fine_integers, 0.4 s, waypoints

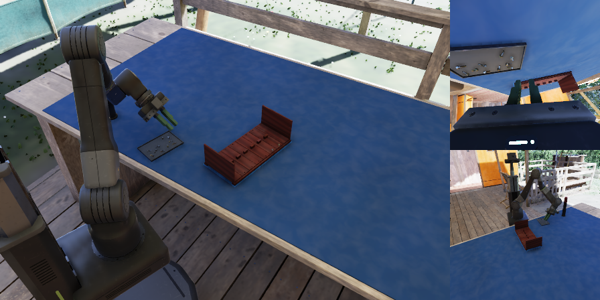R 423 242 67, 34 -68 -65, 94 30 18, 16. Base. Camera -75 -755 958, 44 59 -68, 79 -61 -2
42335,24172,6748,14487,18170,-4490,1606,0,0,0

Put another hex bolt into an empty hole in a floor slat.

40124,26876,4186,12576,19263,-6123,1606,5,-12,-1
